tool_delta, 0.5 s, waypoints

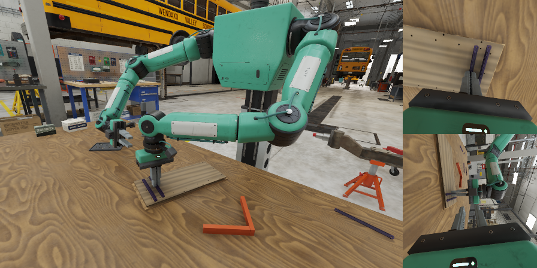R -273 270 656, 73 8 -67, 12 -99 2, 24. L -141 363 528, -1 100 0, -83 -1 -56, 3. Base. Camera 1155, 1 33 94, 100 -4 0

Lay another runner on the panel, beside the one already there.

L500500500500500500519 B500500500
